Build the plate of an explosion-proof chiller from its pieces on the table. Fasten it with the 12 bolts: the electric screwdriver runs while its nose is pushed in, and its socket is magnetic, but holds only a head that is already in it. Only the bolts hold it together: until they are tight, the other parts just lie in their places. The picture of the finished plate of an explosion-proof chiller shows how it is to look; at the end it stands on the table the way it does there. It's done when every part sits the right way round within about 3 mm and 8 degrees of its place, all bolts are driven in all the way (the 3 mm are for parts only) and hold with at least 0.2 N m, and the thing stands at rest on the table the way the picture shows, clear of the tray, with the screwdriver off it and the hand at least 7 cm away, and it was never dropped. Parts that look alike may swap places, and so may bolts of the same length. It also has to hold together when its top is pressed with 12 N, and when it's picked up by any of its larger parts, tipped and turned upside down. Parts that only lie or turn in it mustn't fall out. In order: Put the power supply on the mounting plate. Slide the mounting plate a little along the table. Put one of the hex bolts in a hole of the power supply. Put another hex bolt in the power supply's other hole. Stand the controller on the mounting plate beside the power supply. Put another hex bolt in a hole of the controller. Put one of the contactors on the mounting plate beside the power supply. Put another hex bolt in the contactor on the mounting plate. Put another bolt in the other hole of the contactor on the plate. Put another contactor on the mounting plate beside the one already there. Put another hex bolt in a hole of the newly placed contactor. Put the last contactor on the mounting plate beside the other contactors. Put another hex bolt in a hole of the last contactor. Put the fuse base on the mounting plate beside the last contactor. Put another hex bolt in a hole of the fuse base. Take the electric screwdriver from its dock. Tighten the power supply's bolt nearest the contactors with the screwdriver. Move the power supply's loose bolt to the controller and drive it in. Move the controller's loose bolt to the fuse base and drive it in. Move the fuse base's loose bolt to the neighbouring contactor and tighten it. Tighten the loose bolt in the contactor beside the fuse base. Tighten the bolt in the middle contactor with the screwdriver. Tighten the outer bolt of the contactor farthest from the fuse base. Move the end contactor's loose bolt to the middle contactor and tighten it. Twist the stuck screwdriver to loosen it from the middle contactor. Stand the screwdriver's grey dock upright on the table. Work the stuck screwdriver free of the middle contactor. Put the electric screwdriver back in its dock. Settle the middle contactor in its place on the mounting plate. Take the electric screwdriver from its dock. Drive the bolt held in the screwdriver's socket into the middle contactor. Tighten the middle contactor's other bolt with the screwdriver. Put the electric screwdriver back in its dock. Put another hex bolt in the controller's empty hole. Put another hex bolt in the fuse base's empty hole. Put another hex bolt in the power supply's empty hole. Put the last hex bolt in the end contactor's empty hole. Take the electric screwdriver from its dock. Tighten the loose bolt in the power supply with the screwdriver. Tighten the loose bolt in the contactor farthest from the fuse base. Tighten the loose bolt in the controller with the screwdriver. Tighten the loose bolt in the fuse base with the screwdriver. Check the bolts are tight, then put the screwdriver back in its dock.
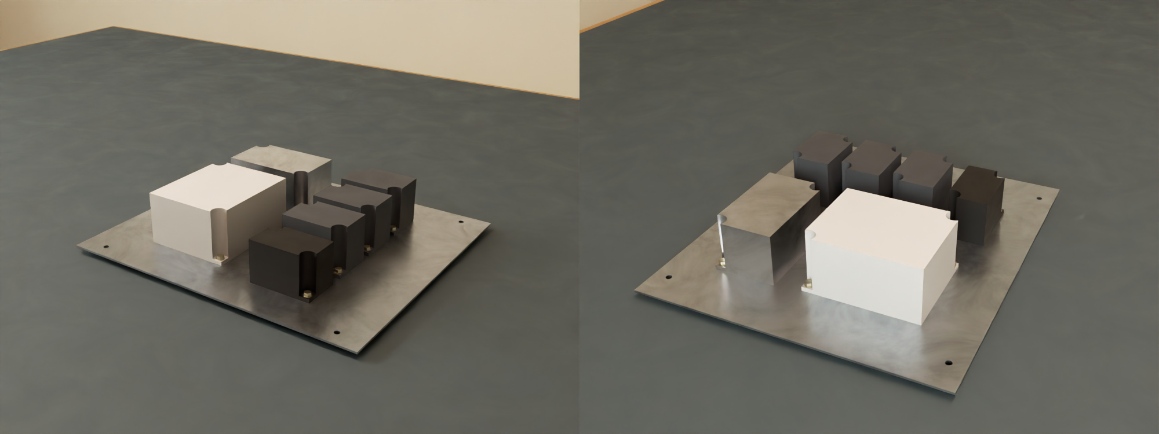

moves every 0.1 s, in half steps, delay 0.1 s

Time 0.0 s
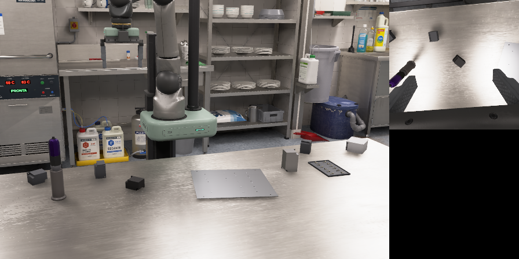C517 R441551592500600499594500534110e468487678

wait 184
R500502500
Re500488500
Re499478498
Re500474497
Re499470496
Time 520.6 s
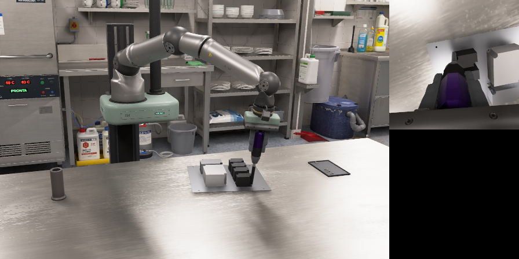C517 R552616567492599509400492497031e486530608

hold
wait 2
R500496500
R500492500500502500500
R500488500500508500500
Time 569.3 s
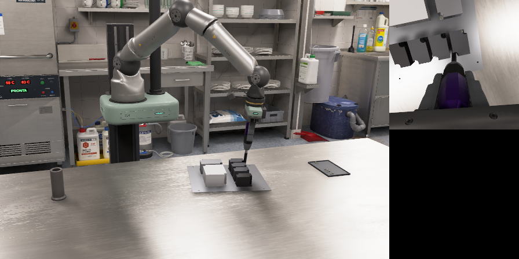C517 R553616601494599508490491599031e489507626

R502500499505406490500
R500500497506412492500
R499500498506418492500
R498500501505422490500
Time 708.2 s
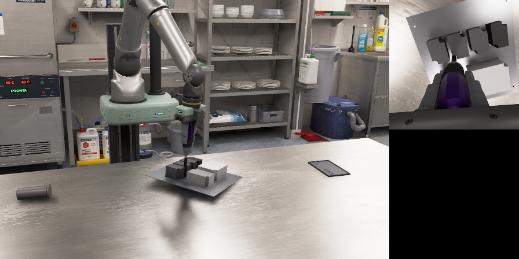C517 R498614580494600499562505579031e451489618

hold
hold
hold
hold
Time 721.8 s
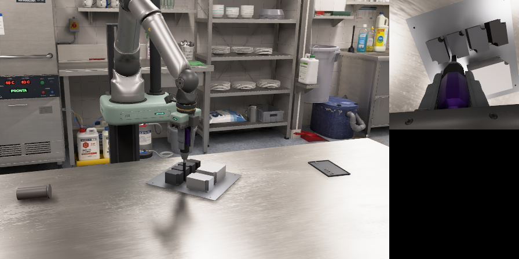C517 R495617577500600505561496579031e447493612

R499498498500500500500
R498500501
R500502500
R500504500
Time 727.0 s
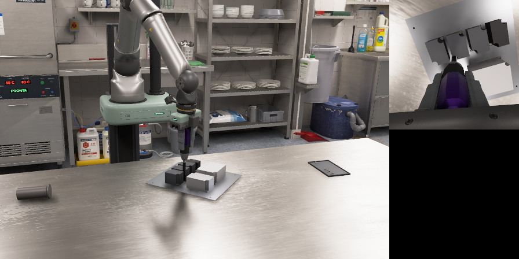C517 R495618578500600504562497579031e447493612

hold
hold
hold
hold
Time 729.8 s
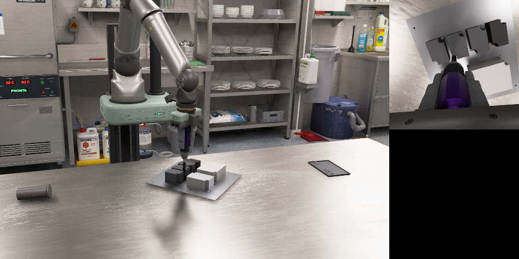C517 R495617578499600504562497579031e447492613

hold
hold
hold
hold
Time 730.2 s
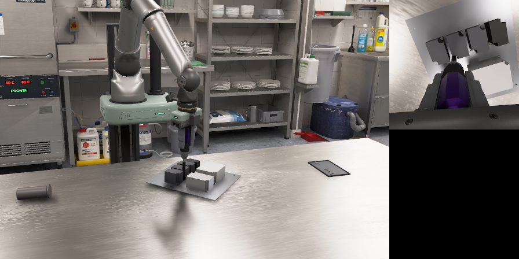C517 R495617577498600504562499579031e448492613

hold
hold
hold
hold
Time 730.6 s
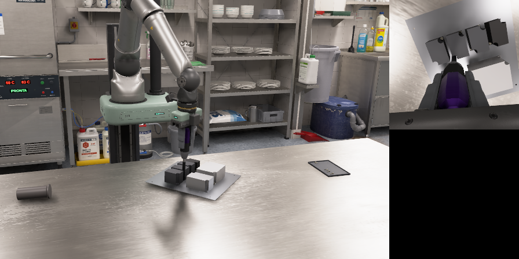C517 R495617577498600504562499579031e448492613

hold
hold
hold
hold
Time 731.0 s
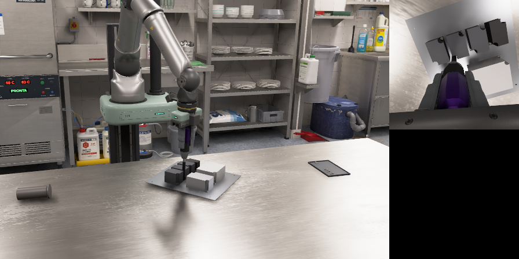C517 R495617577498600504562499579031e448492613

hold
hold
hold
hold
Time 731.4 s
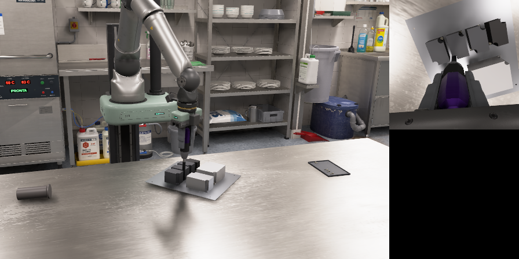C517 R495617577498600504562499579031e448492613

hold
hold
hold
hold
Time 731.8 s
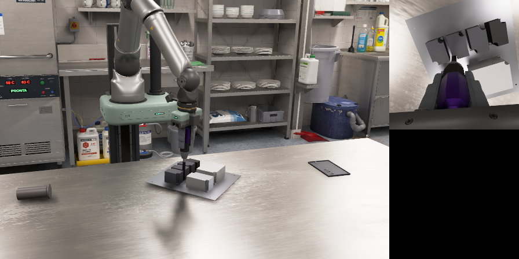C517 R495617577498600504562499579031e448492613

hold
hold
hold
hold
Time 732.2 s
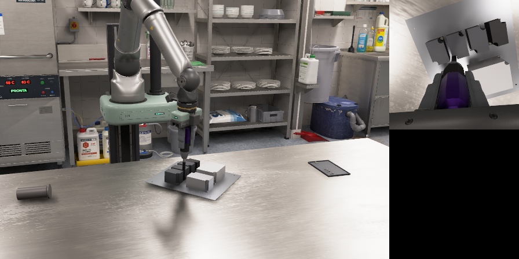C517 R495617577498600504562499579031e448492613

hold
hold
hold
hold
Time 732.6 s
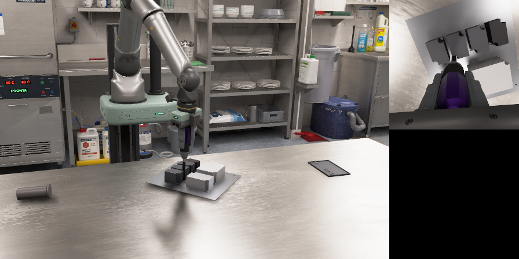C517 R495617577498600504562499579031e448492613

hold
hold
hold
hold
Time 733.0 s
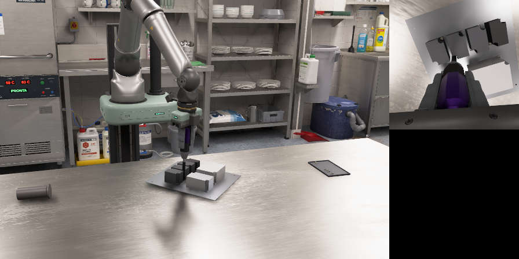C517 R495617577498600504562499579031e448492613

hold
hold
hold
hold
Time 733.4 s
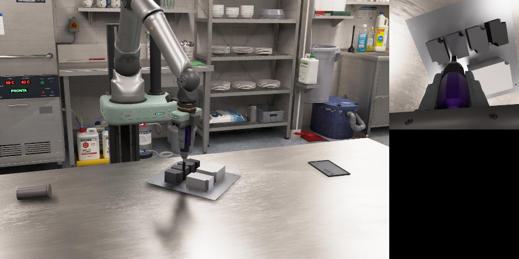C517 R495617577498600504562499579031e448492613

hold
hold
hold
hold
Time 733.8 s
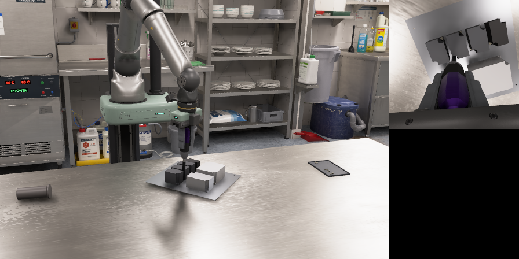C517 R495617577498600504562499579031e448492613

hold
hold
hold
hold
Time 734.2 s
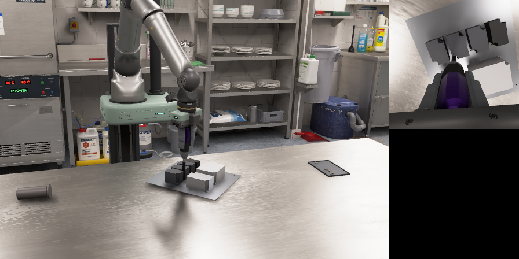C517 R495617577498600504562499579031e448492613

R501488502503498497500
R503488500503496497500
R504488502503496500500
R506490500503496500500
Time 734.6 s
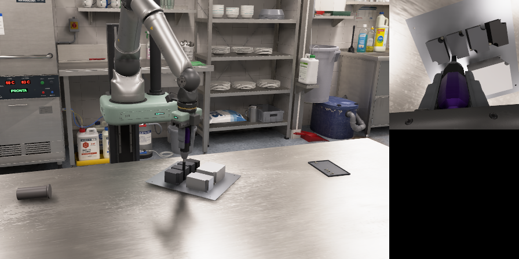C517 R495617577498600504561498580031e448492613

R504490502503494500500
R505490503500494500500
R505490503500496500500
R507488505498496501500
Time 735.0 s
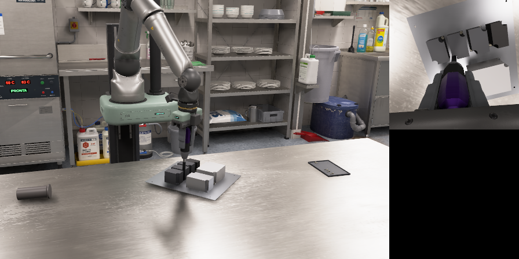C517 R496617577497600504558499582031e448492613

R507490505500494503500
R508490504501494502500
R507490502503496503500
R508490501
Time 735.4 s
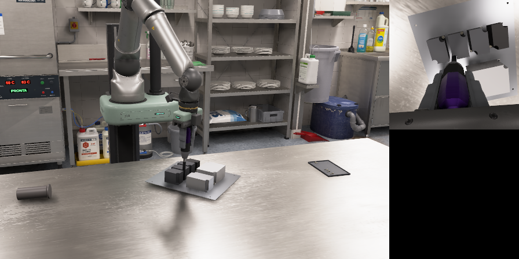C517 R496617578496600503555499584031e449493613

hold
R508492504500500503500
R507494505
R504494505499500498500
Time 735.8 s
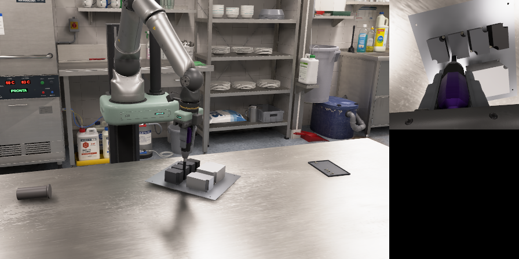C517 R496616578495600503555500584031e449493613

hold
R503494503502500499500
hold
R503496500503500497500
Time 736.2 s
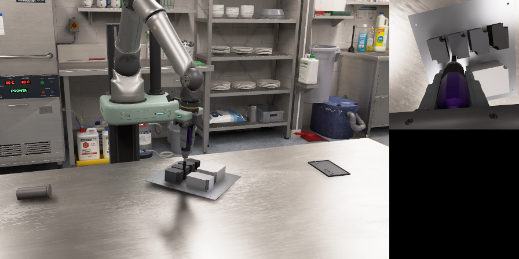C517 R496616578495600503555500584031e449492614

hold
hold
hold
hold
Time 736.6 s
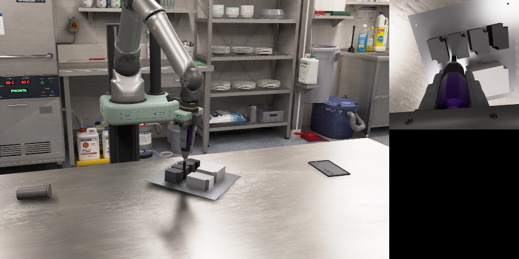C517 R496616578495600503555500584031e449493613

hold
hold
hold
hold
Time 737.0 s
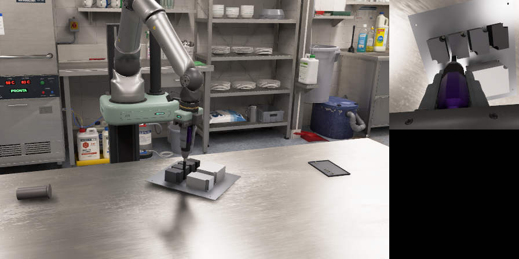C517 R496616578495600503555500584031e449493613

hold
hold
hold
hold
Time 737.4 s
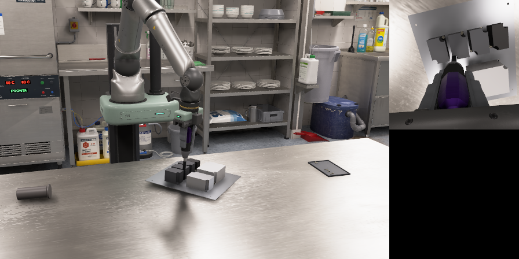C517 R496616578495600503555500584031e449493613

hold
hold
hold
hold
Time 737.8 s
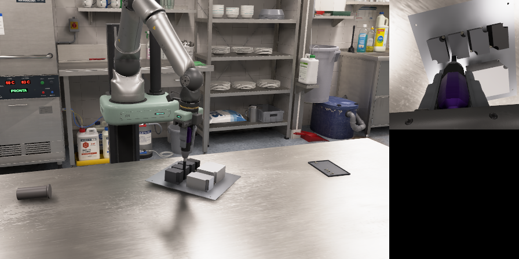C517 R496616578495600503555500584031e449493613

hold
hold
hold
hold
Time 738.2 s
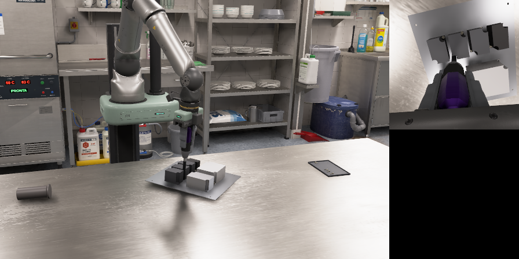C517 R496616578495600503555500584031e449493613

hold
hold
hold
hold
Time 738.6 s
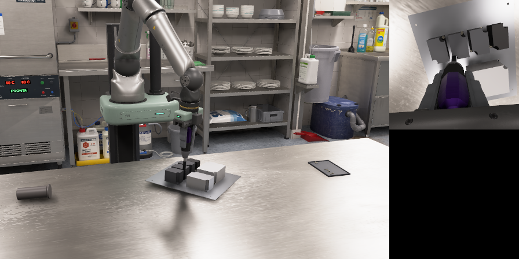C517 R496616578495600503555500584031e449493613

hold
hold
hold
hold
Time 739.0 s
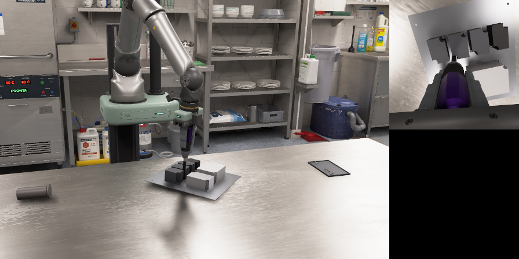C517 R496616578495600503555500584031e449493613

hold
hold
hold
hold
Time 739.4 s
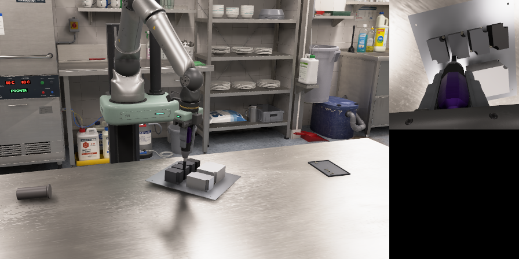C517 R496616578495600503555500584031e449493613

hold
hold
hold
hold
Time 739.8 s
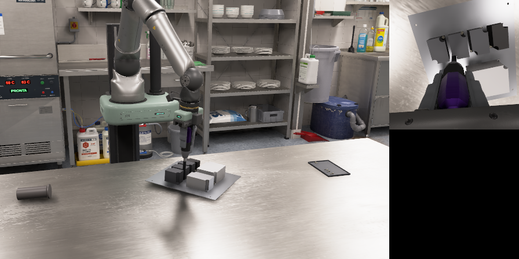C517 R496616578495600503555500584031e449493613

hold
hold
hold
hold
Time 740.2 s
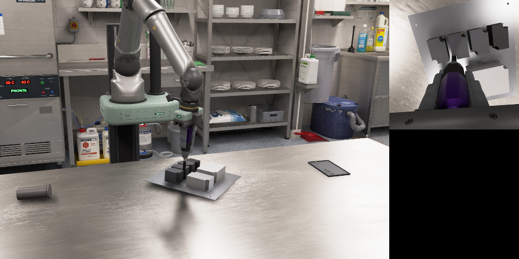C517 R496616578495600503555500584031e449493613

hold
hold
hold
hold
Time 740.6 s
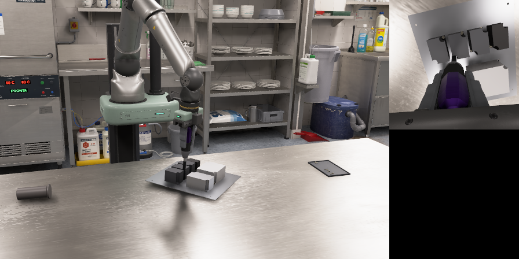C517 R496616578495600503555500584031e449493613

hold
hold
hold
R501496502
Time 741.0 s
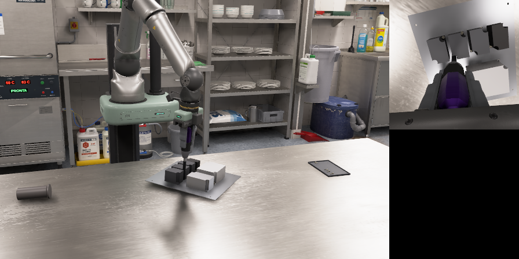C517 R496616578495600503555500584031e449493613

R501498502503502497500
R500498500503506497500
R498500501502508496500
R498502501502508496500
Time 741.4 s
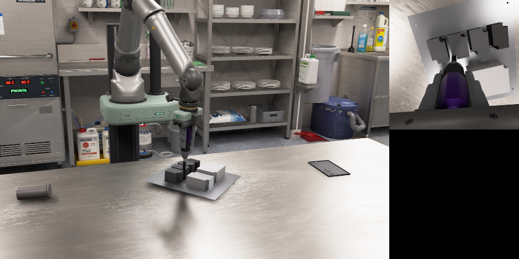C517 R496616577496600503556499583031e449493613

R498502501503508497500
R498504501502506496500
R498504501502506496500
R498506501
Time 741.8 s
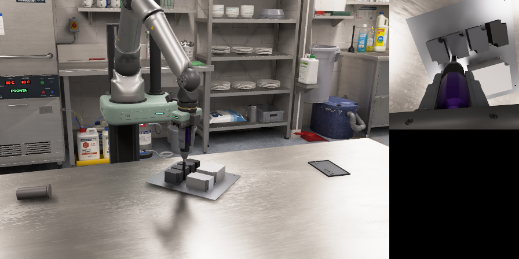C517 R495617577498600503560499580031e448492613

R498506501
R498508501
R498510501
R498510501
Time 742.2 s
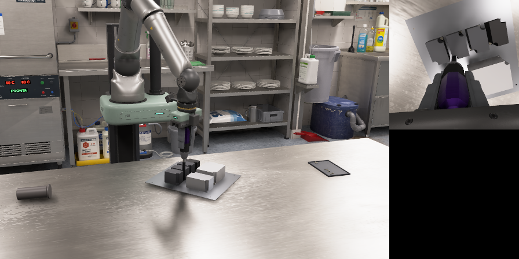C517 R495617577498600503562498579031e448492613

R498510501
hold
R500510500
R501510502
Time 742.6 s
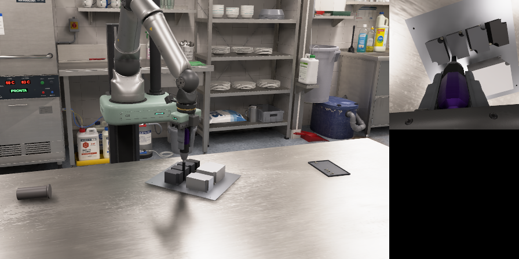C517 R495618577499600504562498579031e448493613

R500510503
hold
R501510502
hold
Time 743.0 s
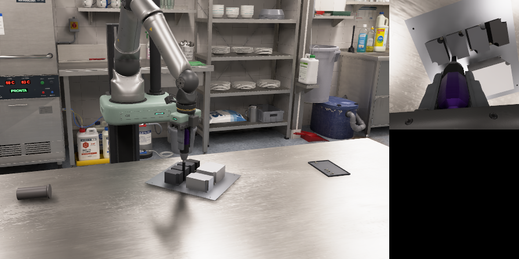C517 R495618577499600504562498579031e448493613

R501510502
hold
hold
hold
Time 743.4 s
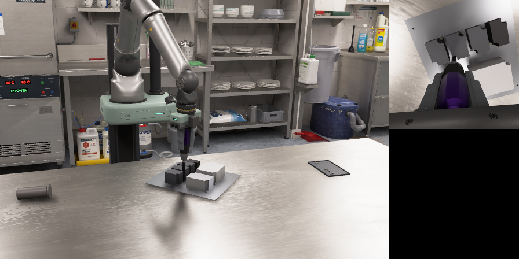C517 R495618577499600504562498578031e448493613

hold
hold
hold
hold
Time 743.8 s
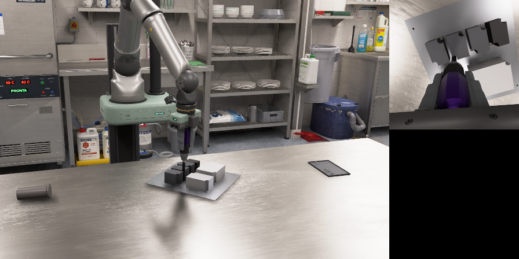C517 R495618577499600504562498578031e448493613

hold
hold
hold
hold
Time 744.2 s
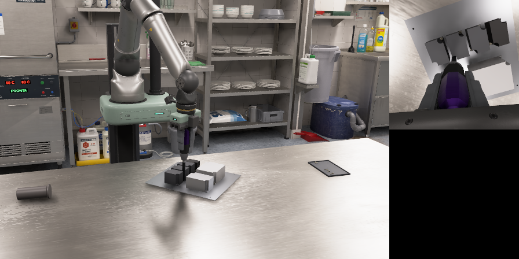C517 R495618577499600504562498579031e448493613

hold
hold
hold
hold
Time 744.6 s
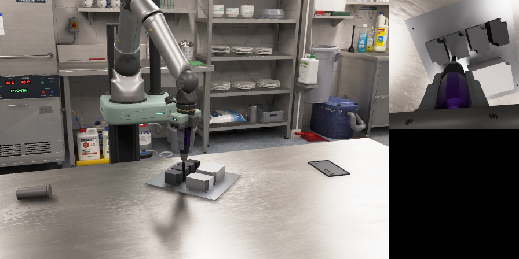C517 R495618577499600504562498578031e448493613

hold
hold
hold
hold
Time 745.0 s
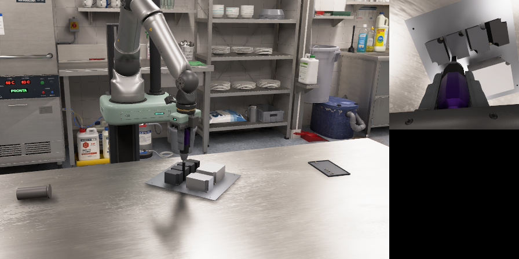C517 R495618577499600504562498579031e448493613

hold
hold
hold
hold
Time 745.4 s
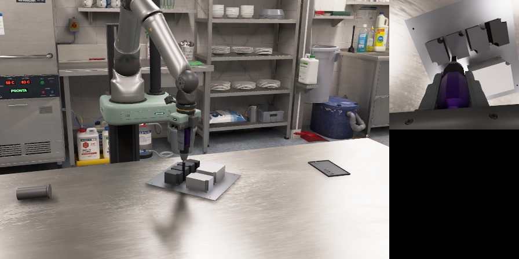C517 R495618577499600504562498578031e448493613

hold
hold
hold
hold
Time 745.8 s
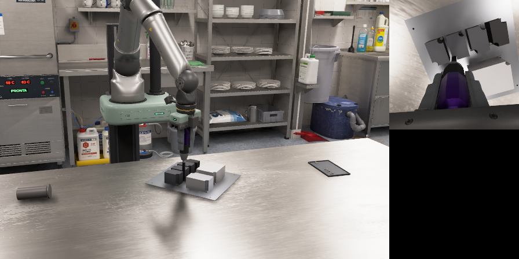C517 R495618577499600504562498578031e448493613

hold
hold
hold
hold
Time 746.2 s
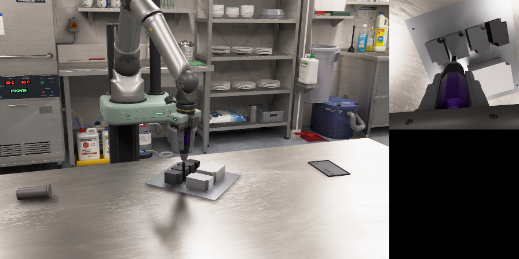C517 R495618577499600504562498578031e448493612

hold
hold
hold
hold
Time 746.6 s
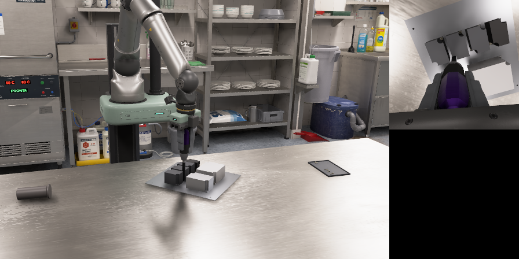C517 R495618577499600504562498578031e448493613

hold
hold
hold
hold
